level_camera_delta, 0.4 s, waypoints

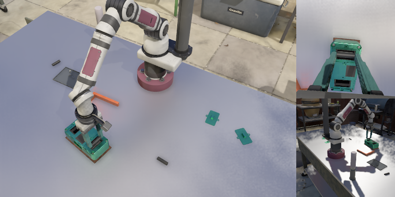R -200 847 512, 0 100 0, -65 0 -76, 43. Camera 936, -1 77 64, 100 1 0

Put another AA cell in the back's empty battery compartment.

R500508500500500500495
